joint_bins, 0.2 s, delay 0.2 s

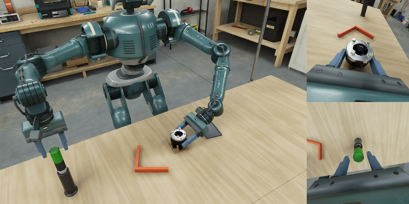R joints 90 60 -80 64 85 -99 3, 518 -489 216, 0 0 -100, 2 -100 0, 54. L joints 73 24 -107 66 -15 39 -102, 523 -23 47, 0 -89 -45, -100 0 0, 69. Torso joints 361. Base. Camera 1119 -418 721, -75 35 -56, 46 89 -5

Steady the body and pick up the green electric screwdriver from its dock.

120 129 128 130 127 137 128 101 128 128 128 128 128 128 128 128 128 128 128 128
